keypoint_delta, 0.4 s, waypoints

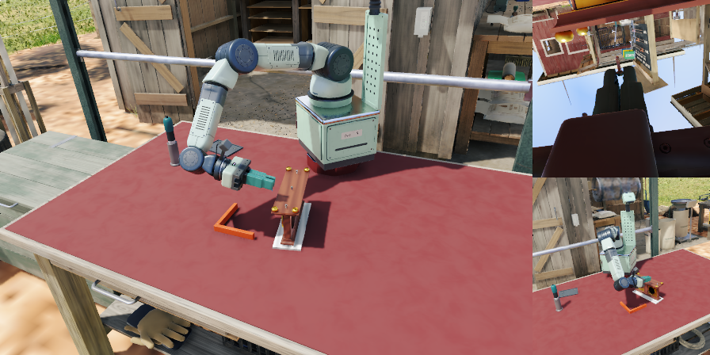R -30 577 969, 93 21 -30, 30 1 95, 6. Camera 760, -3 50 87, 100 7 0

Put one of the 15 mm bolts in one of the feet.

R522517501497469484497469472
